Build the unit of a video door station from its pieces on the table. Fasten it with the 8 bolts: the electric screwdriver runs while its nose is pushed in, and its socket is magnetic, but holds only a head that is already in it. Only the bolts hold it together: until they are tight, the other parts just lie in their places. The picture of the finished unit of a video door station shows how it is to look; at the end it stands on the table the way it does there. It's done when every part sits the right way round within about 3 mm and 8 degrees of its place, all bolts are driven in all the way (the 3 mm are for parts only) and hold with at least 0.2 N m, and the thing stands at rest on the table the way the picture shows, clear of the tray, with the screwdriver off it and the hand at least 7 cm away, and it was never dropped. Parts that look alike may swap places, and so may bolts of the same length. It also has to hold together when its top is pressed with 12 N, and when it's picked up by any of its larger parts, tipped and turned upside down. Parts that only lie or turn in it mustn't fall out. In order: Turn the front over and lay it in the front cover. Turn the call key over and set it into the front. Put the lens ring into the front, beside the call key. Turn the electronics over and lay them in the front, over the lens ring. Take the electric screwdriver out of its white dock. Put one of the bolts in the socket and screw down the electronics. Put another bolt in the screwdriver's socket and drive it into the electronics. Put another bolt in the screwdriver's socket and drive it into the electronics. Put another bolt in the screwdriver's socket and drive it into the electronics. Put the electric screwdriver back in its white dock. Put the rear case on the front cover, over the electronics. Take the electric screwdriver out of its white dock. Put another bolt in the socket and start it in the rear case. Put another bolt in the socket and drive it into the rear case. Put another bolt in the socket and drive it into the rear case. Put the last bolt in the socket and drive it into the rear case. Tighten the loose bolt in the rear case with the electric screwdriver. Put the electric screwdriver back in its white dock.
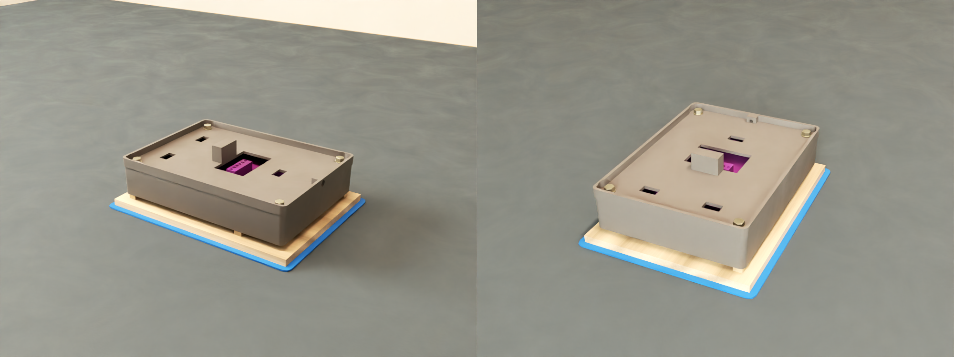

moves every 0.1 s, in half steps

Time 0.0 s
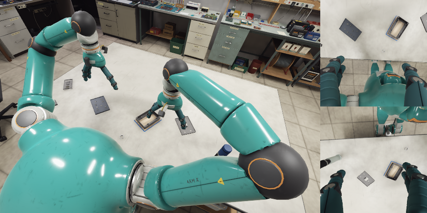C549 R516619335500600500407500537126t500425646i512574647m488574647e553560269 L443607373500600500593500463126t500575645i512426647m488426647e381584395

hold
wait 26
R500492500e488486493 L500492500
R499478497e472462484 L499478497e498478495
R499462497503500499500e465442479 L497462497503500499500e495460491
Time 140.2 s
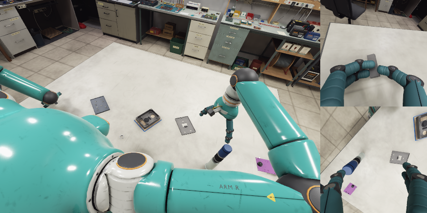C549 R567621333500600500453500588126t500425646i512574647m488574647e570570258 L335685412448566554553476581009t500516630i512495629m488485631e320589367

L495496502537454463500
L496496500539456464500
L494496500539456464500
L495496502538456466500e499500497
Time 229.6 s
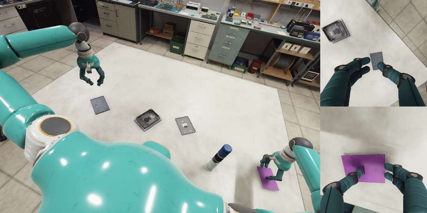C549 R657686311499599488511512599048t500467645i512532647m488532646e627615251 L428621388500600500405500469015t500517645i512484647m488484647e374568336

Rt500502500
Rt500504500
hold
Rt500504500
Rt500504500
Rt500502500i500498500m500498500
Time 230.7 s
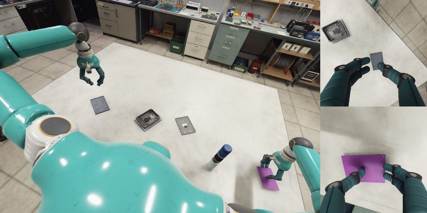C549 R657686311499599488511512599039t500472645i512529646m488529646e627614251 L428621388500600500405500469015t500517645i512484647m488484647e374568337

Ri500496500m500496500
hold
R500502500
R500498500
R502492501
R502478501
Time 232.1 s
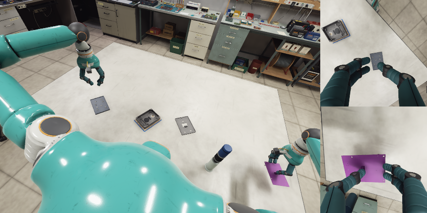C549 R657669311499599488511512599039t500473645i512529647m488529646e629607249 L428621388500600500405500469015t500517645i512484647m488484647e374568337

hold
hold
hold
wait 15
R500496500
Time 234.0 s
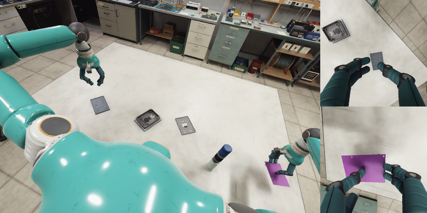C549 R657669311499599488511512599039t500473645i512529647m488529646e629606249 L428621388500600500405500469015t500517645i512484647m488484647e374568337

R500488500
R500476500e503480497
R500462500
R500450500
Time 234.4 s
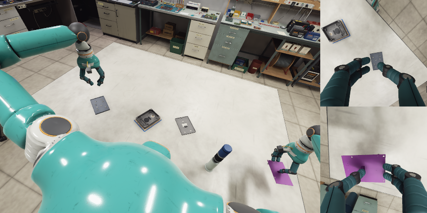C549 R657662311499599488511512599039t500473645i512529647m488529646e629603249 L428621388500600500405500469015t500517645i512484647m488484647e375568337

R500438500
R500432500
R500430500
R498434499
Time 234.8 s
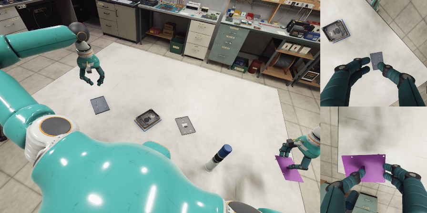C549 R657648311499599488511512599039t500473645i512529647m488529646e630597249 L428621388500600500405500469015t500517645i512484647m488484647e374568337

R500432500
R500430500
R500432500e500458504
R500436500e498450504
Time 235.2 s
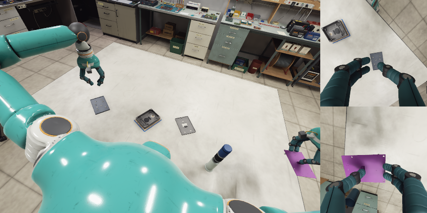C549 R657633311499599488511512599039t500473645i512529647m488529646e630590250 L428621388500600500405500469015t500517645i512484647m488484647e375568337

R500444500e498458506
R500456500
R502472501e498480504
R502482501
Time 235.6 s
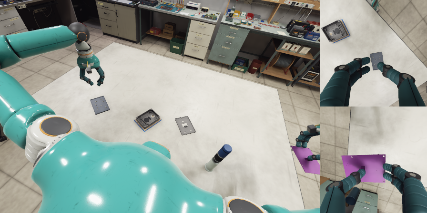C549 R657624311499599488511512599039t500473645i512529647m488529646e630583251 L428621388500600500405500469015t500517645i512484647m488484647e375568337

R500492500
hold
hold
R500500500
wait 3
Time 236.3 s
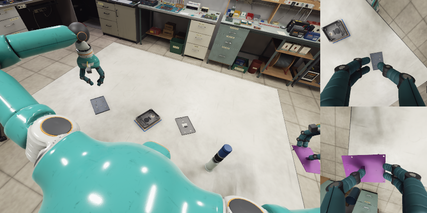C549 R657624311499599488511512599039t500473645i512529647m488529646e630582251 L428621388500600500405500469015t500517645i512484647m488484647e375568337

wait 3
B500501500
B500504500
B500509500
B500514500
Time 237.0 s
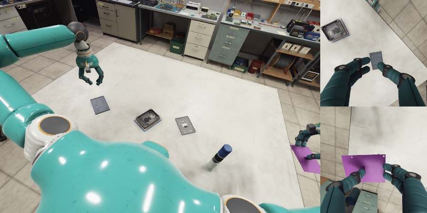C549 R655624312499599488511512599039t500473645i512529647m488529646e628582251 L426621389500600500405500469015t500517645i512484647m488484647e373568337

B500518500
B500522500
B500526500
B500530500
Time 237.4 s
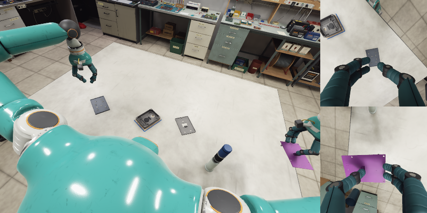C549 R645624316499599488511512599039t500473645i512529647m488529646e619582255 L417621393500600500405500469015t500517645i512484647m488484647e364568341

B500532500
B500534500
B500536500
B500537500
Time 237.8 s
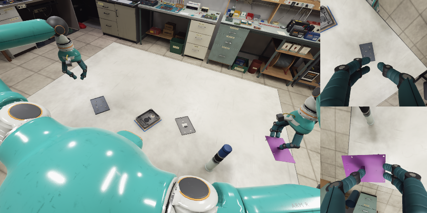C549 R631624321499599488511512599039t500473645i512529647m488529646e605582260 L402621399500600500405500469015t500517645i512484647m488484647e350568346

B500537501
B500536501
B500535500
B500534500
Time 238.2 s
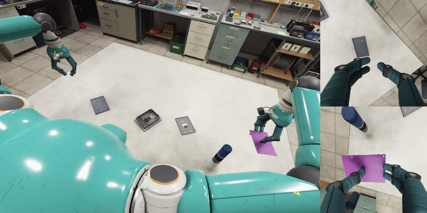C549 R616624327499599488511512599039t500473645i512529647m488529646e591582267 L387621405500600500405500469015t500517645i512484647m488484647e335568352

B500532500
B500529500
B501525500
B501521500
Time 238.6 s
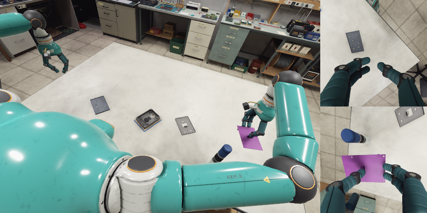C549 R605624332499599488510512599039t500473645i512529647m488529646e579582272 L376621409500600500405500469015t500517645i512484647m488484647e323568357

B500517500
B500513500
B500509500
hold
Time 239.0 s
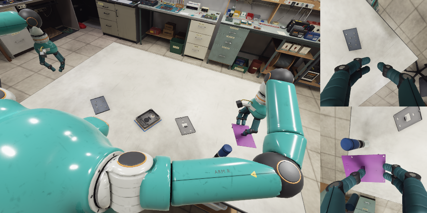C549 R600624334499599488510512599039t500473645i512529647m488529646e573582274 L371621411500600500405500469015t500517645i512484647m488484647e318568359

hold
hold
hold
hold
